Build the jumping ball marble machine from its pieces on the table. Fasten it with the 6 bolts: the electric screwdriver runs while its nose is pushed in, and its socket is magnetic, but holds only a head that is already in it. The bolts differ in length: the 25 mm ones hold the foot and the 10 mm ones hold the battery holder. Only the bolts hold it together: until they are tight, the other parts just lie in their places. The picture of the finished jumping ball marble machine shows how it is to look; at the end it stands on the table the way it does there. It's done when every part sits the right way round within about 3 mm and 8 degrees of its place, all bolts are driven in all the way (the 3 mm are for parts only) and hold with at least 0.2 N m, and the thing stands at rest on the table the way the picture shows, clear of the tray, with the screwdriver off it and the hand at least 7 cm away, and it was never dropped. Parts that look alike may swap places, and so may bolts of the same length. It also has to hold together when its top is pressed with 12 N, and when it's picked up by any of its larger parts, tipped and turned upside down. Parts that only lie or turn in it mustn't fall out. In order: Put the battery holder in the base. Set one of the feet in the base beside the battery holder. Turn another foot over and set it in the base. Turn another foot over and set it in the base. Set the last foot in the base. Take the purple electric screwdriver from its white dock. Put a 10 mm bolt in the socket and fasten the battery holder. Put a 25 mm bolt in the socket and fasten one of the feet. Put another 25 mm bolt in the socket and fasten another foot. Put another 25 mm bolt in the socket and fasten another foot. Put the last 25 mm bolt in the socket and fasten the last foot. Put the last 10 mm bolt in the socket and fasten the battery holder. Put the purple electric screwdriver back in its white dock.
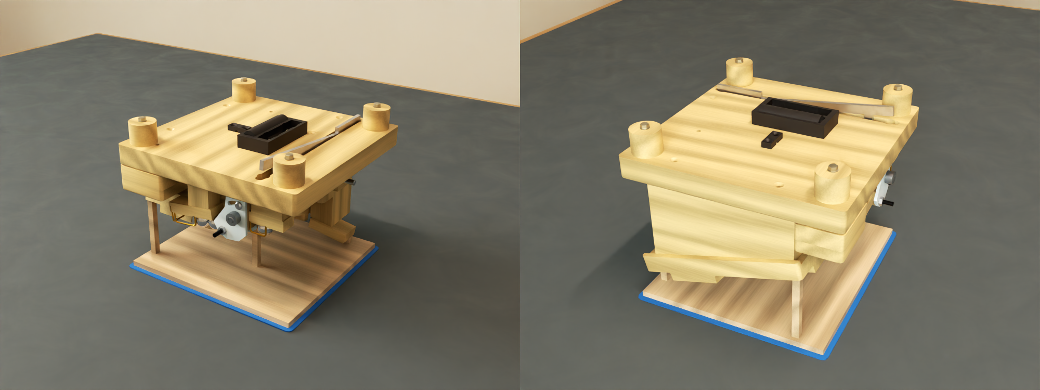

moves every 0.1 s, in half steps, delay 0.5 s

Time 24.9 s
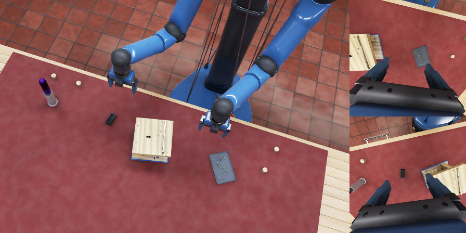C565 R474855441500600500595500470094e528822494 L569855393501600500595499470094e622814450

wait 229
B500497500
B500489500
R498500501 B500478500
B500467500
B500459500
B500454500
B500453500
B500455500
B500460500
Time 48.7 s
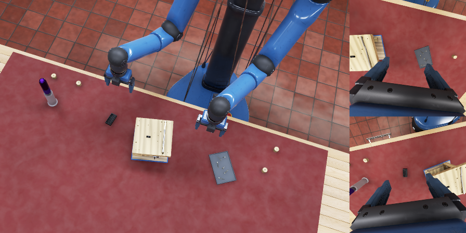C565 R468855443499600500595501470094e523822496 L564855394500600501595500470094e617814451

B500467500
B500477500
B500489500
hold
hold
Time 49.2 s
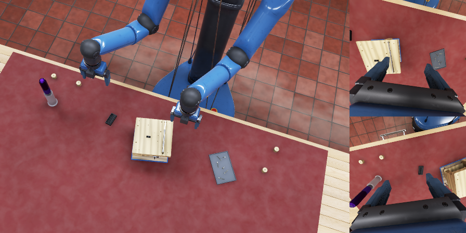C565 R442856451500600500595500470094e500822503 L538855403501600500595499470094e594814459

hold
hold
hold
hold
hold
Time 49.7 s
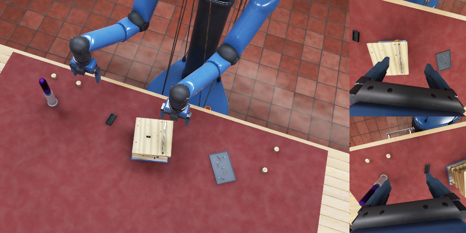C565 R435856454500600500595500470094e489822507 L530855405501600500595499470094e583814462

hold
hold
hold
hold
hold
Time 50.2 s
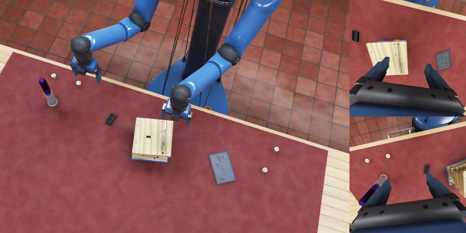C565 R435856454500600500595500470094e490822506 L530855405501600500595499470094e584814462

hold
hold
hold
hold
hold
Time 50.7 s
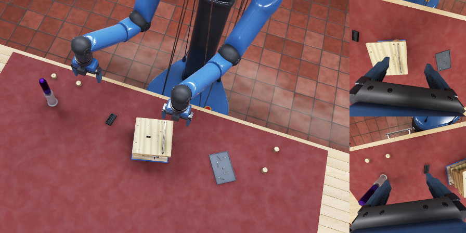C565 R435855453500600500595500470094e490822506 L531855405501600500595499470094e584814462

hold
hold
hold
hold
hold
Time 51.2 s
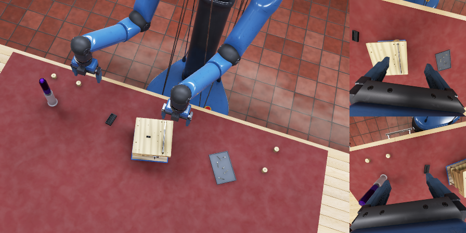C565 R435855454500600500595500470094e489822506 L531855405501600500595499470094e584814462

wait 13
L503500501
R504506495500492500500 L509502499
R510514490500484500496 L522504499498502501500
R519526480500470500500 L542510497497504502500
R528536472500456500493 L560518495495504503500
R535548464500448500500 L578522492495506503500
R539558459500444500497 L592526491495506503500
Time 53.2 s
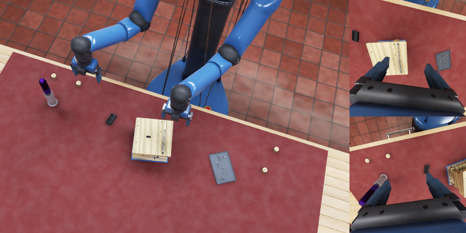C565 R435855454500600500595500470094e489822506 L531855405501600500595499470094e584814462

R539566459500442500500 L597528492492506502500
R537568460498442501500 L597528492492506502492
R535570461498444501500 L596530491494506501500
R535570464500444500495 L596530491492506502486
R531572466499442498500 L594530492493506504500
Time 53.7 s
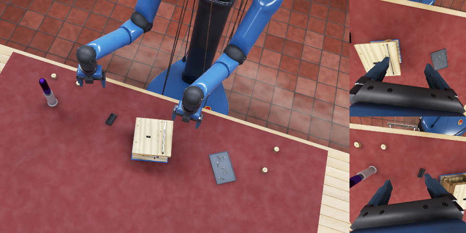C565 R441864447500600500600500503087e492823506 L544859404499600497594500466094e593820467

R528572468497442499500 L594530492495506503494
R524570474498448501500 L596530491494506501500
R519566477498456501500 L594530492492506502493
R513556486498468501500 L594532492492506502500
R508544493500482500503 L594532492492506502494
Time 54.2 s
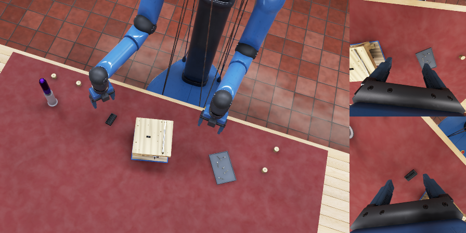C565 R451884436500600501583500556079e496822502 L571867401495599491592501461080e608826477

R502530496500492500500 L594532492494506501500
R501516497 L594532492494504501494
R500506500 L594534492492504502500
R501502502498502501496 L595534493492506502493
L595534493494506501500
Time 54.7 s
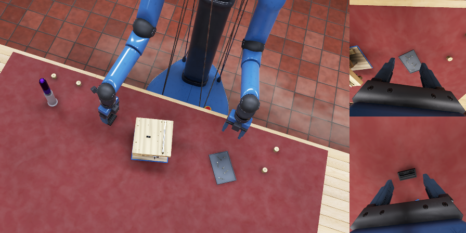C565 R457903429500600500550500587079e495819495 L598876399490598485589502455067e616829486

R500498500500500500500 L594536492494506501494
L593540493492506502500
R500500500 L590540492492506502500
L581540492495506503500
L569540492496504500500
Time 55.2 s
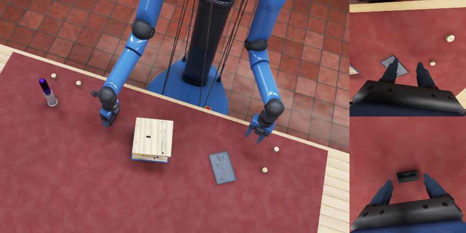C565 R458908429499600500547500588082e494818493 L624885397486597480586502450048e620829488

L553540495496502500500
L537536497
L521526500
L507516500
L503508501
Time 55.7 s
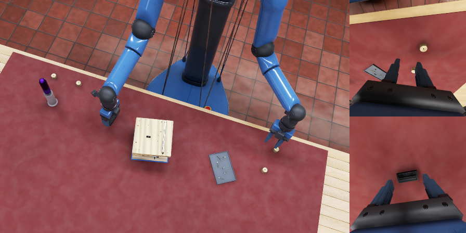C565 R458908429499600500547500588078e494818493 L649897395481595475583502444042e627827481

hold
L500500500
hold
hold
hold
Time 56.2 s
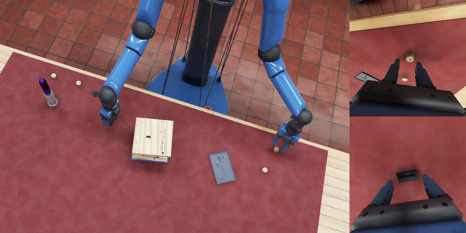C565 R458908429499600500547500588078e494818493 L658905394480594473582501443042e632825475

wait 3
R500504500
R498510501
R497518499
R496526500
R497524499
R500518500
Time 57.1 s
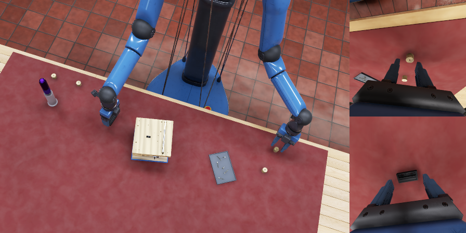C565 R458908429499600500547500588078e494818493 L658906394480594473582501443042e632825475

R500510500
hold
hold
R501498502500500500472
hold
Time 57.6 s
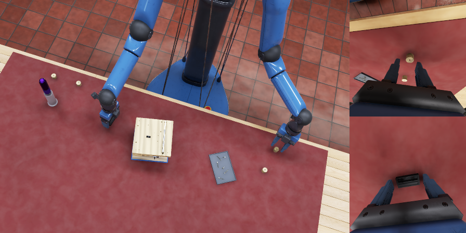C565 R457914429500600500547500588078e492816490 L658906394480594473582501443042e632825475

hold
hold
R500500500
hold
hold
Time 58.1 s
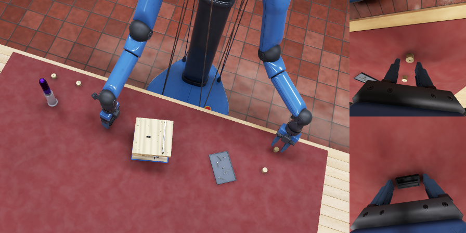C565 R457914429499600500547500588078e491815489 L658906394480594473582501443042e632825475

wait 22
R500498500
R500492500
R500484500
R503472501500502500500
R506462499500508500500
R511452496500520500500
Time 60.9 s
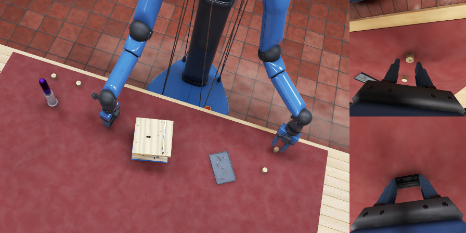C565 R457914429499600500547500588059e491815489 L658906394480594473582501443042e632825475

R516444491499532498500
R521444488501546497500
R524448486502558499500
R527450482500562500500
R530450480500560500500
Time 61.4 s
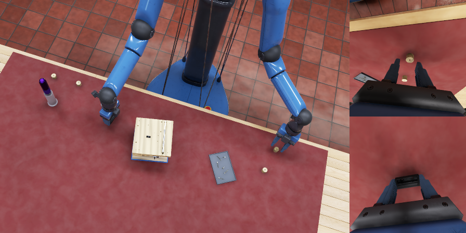C565 R458908428499600500549501587059e494818493 L658906394480594473582501443042e632825475

R533454481502560499500
R535456477502562499500
R537458476500562500500
R539462475500562500500
R541464474499562498500
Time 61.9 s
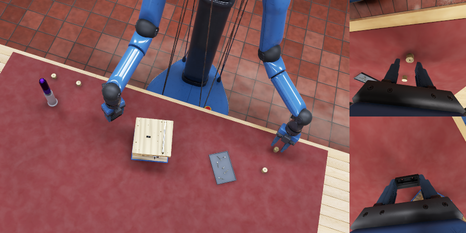C565 R464893425499600499583501555059e498821496 L658906394480594473582501443042e632825475

R541466472499562498500
R545470470500562500500
R547474470500560500500
R547478470500560500500
R549480469500562500500
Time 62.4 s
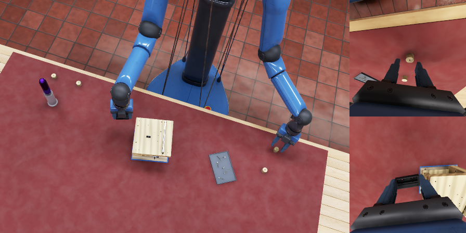C565 R474881419499600500600501499059e501820494 L658906394480594473582501443042e632825475

R551486468499562498500
R551490468499562498500
R551496468500562500500
R551502468500562500500
R550510471499560498500
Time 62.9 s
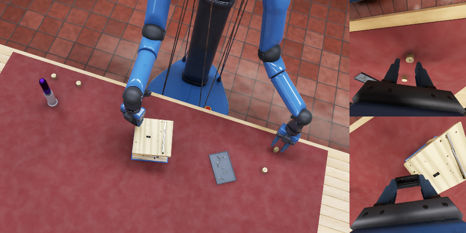C565 R487873410499600500582501443059e505818488 L658906394480594473582501443042e632825475

R547516470499558498500
R541522474500552500500
R533528481498540501500
R523528487498524501500
R510524494500512500500
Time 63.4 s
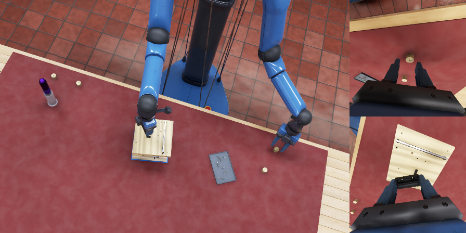C565 R501872401499600500535501406059e510813480 L658906394480594473582501443042e632825475

R505516497
R503510501
R501504502
hold
hold
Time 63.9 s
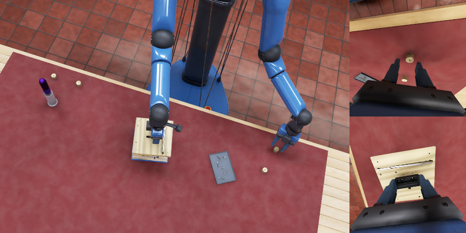C565 R511878395499600500494500400059e514809474 L658906394480594473582501443042e632825475

hold
hold
hold
hold
hold
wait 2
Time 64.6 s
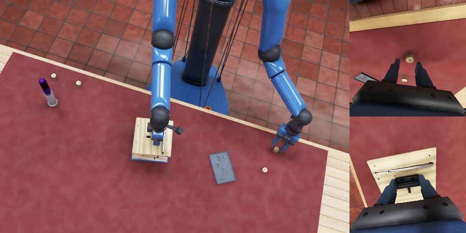C565 R512881394500600500492500400059e514808473 L658906394480594473582501443042e632825475

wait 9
R497500499
R496502500
R496506500499500498500
R498510501
R498512501
R500510500
R500506500
R500504500
hold
hold
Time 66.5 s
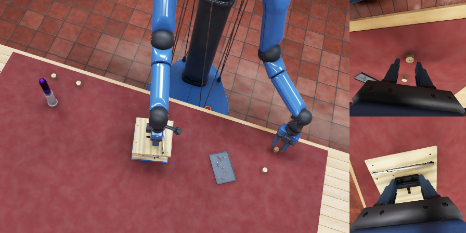C565 R511883394500600500492500400059e513808473 L658906394480594473582501443042e632825475

hold
hold
R499502498
hold
hold
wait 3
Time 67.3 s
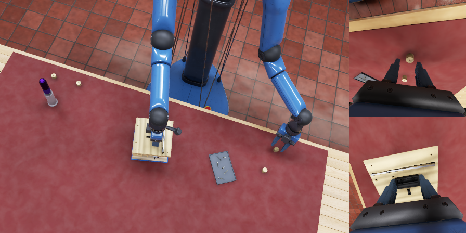C565 R511884395500600500492500400059e513808472 L658906394480594473582501443042e632825475

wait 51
R499502498500500500514
R499502498500500500511
hold
hold
hold
hold
R500496500 L500502500
R501488502 L502508499
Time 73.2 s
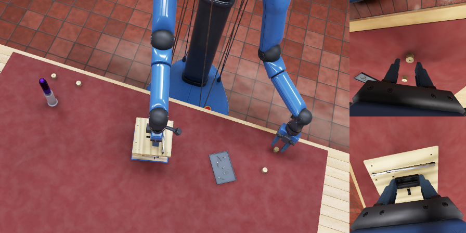C565 R511884394501600501492501400059e513807472 L658906394480594473582501443042e632825475

R497478506 L505516497
R482468517 L505524497
R464466530 L503528498
R445476545499500503500 L502522499
R430490559500500504500 L500512500500500500472
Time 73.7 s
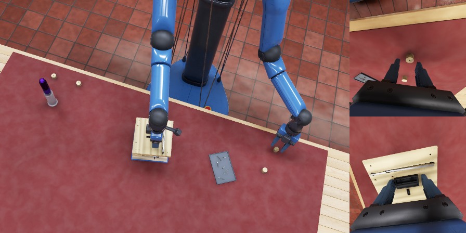C565 R511884394500600500492500400070e513807472 L658906394480594473582501443042e632825475

R422502566501500506500 L499504503
R420506565501500506496
R421510564501500506500
R423512563502500508493
R425514562502500508500
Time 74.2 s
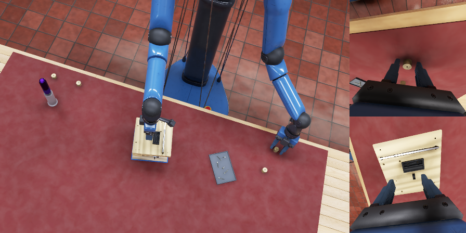C565 R502876402499600500492500400070e511814480 L659913393480594473582501443042e634824471

R425514562501500506489
R424516565501500506500 L500500500
R424516565501500509497 L500500500500500500490
R423516563501500509500
R425518562501500506496
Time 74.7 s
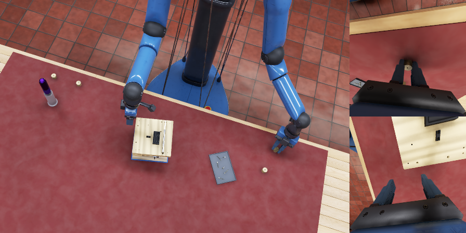C565 R480879420493600501492500400064e506822495 L659913393480594473582501443022e635824471

R426518564501500506500
R423518563500500507497
R425520562500502507500
R427522561502500508497
R427526561502500508500
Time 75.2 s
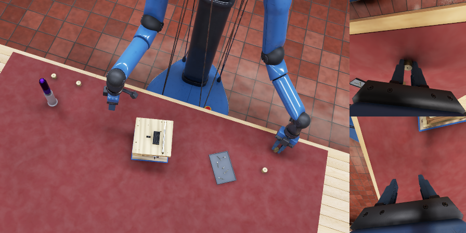C565 R458883438487599501492500400052e503825507 L659913393480594473582501443022e635824471

R427528561501500506496
R428528563500500507500
R428528560501500509500
R435532556501500506500
R445534545501500506500
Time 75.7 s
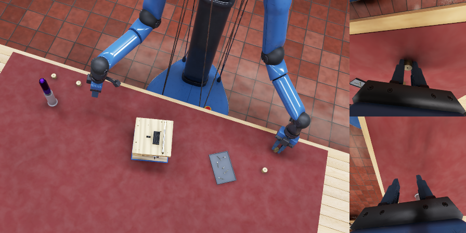C565 R437889455481598502492500400046e501827514 L659913393480594473582501443022e635824471

R459534533
R473530520
R487522510
R495514503
R498506501
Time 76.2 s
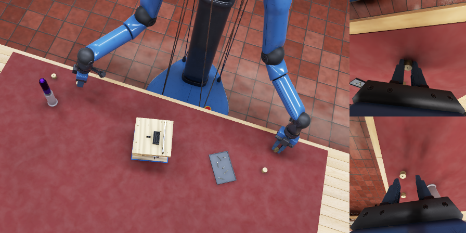C565 R418898472476597502492500400042e496826517 L659913393480594473582501443022e635824471

hold
hold
hold
hold
hold
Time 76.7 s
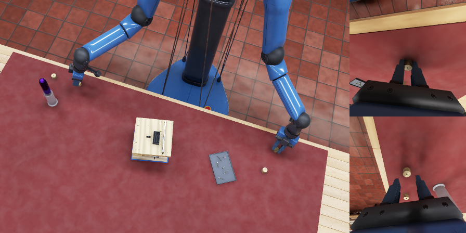C565 R413905476475597502492500400042e492825517 L659913393480594473582501443022e635824471

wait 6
L498496501
L496486500
L485476502
R500500500 L465466507
L443458512
L423456515
L410458515
L404462514
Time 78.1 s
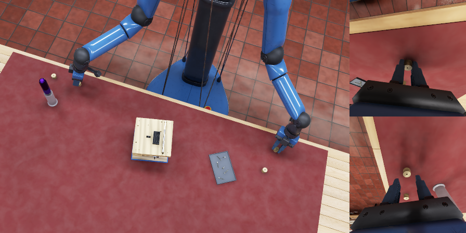C565 R413905476474597502492500400042e492825517 L658911393480594473582501443022e634824472

L401468513
L401470513
L401470513
L400470514
L401472516
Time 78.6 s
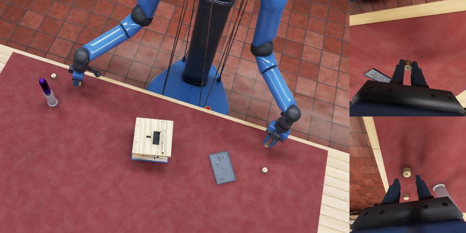C565 R413905476474597502492500400042e492825517 L641900396481594473582501443022e624828484

L401472516
L400474514
L400476514
L400478514
L399478517
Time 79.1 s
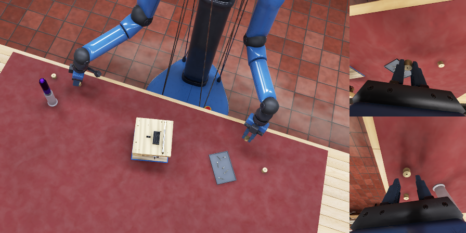C565 R413905476474597502492500400042e492825517 L614892400481595473583500443022e619829495

L398478515
L398478515
L398478515
L398480515
L398482515
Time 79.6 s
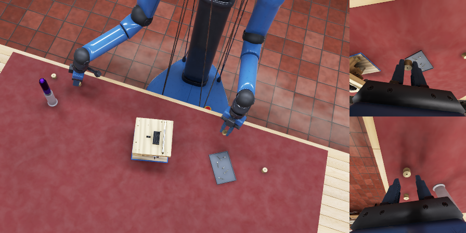C565 R413905476474597502492500400042e492825517 L587885404482594473583500444022e618830498

L400484514
L401490513
L408494512
L421502511
L439510510
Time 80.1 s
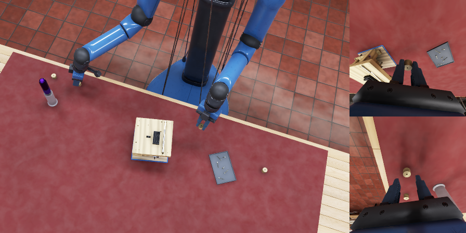C565 R413905476474597502492500400042e492825517 L559879408482594473583500444022e613829491

L460514507
L481516504
L494512501
hold
hold
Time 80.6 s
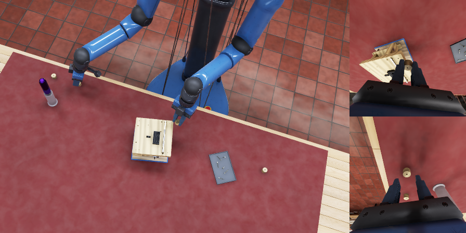C565 R413905476474597502492500400042e492825517 L533877412482594473583500444022e602827483

hold
hold
hold
hold
hold
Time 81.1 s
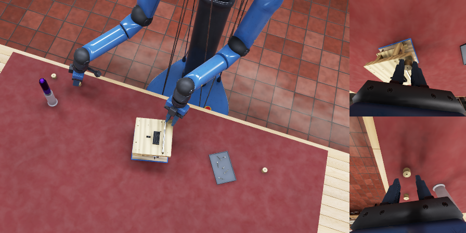C565 R413905476474597502492500400042e492825517 L527880413481594472582500443022e598826482

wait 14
L500502500
L498506501
L498508501
L498510501
L500508500500500500514
L501502502500500500512
hold
hold
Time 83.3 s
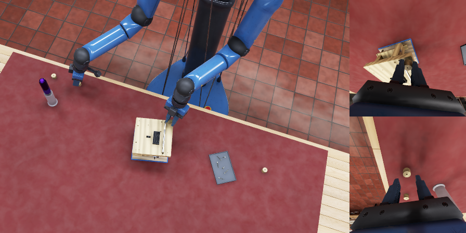C565 R413905476474597502492500400042e492825517 L527881413481594473582500443022e598826482

L500500500
hold
hold
hold
hold
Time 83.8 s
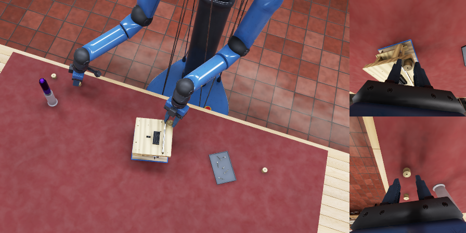C565 R413905476474597502492500400042e492825517 L527882413481594472582500443034e598826482

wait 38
R500500500 L500498500
R500508500 L500490500
R498516501 L500480500
R498526501 L500466500
R498532501 L500456500
R500524500 L500458500
R500514500 L500468500
L500488500
L500504500
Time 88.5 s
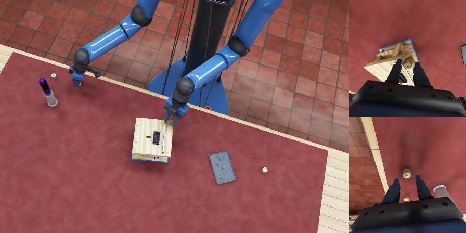C565 R413907476474597502492500400042e491825516 L527880413481594472582500443034e598826482

hold
hold
R500500500500500500472
hold
hold
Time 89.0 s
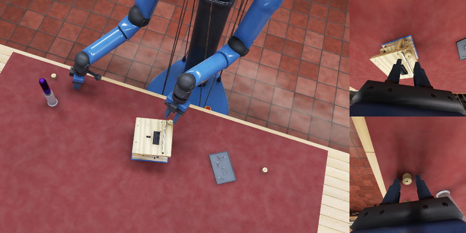C565 R412912476474597502492500400042e489824515 L527872413481594473582500443034e598826481

hold
hold
hold
hold
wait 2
R501500502500500500490
